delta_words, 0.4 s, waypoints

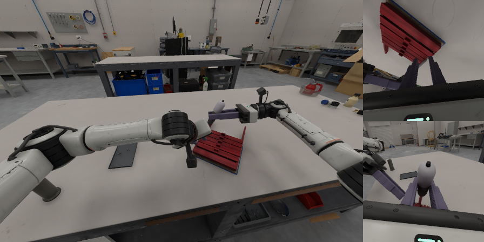R 134 292 460, -98 19 12, 16 22 96, 30. L 77 361 376, 35 73 59, -87 48 -8, 30. Base. Camera 456, 0 57 82, 100 0 0

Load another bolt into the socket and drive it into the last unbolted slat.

R left 10 up 17 near 5 tipaway 1 tipright 5 close 10 L left 49 down 2 away 3 tipnear 16 ccw 25 tipright 15 close 6 B500500500
